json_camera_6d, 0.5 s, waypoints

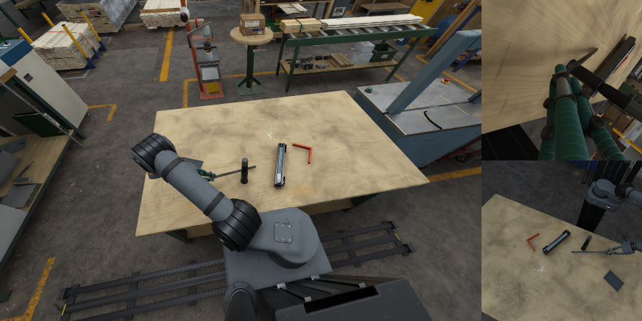R -159 88 876, 59 18 79, -5 -96 26, 17. Base. Camera 881, 0 -56 -83
{"arm": {"position": [-0.159, 0.088, 0.876], "rotation": [-0.807, 0.197, 0.556, -0.053, -0.963, 0.264], "gripper": 0.017}, "base": [0.000, 0.000, 0.000]}

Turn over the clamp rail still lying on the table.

{"arm": {"position": [-0.170, 0.130, 0.929], "rotation": [-0.856, 0.181, 0.484, -0.032, -0.953, 0.302], "gripper": 0.013}, "base": [0.000, 0.000, 0.000]}
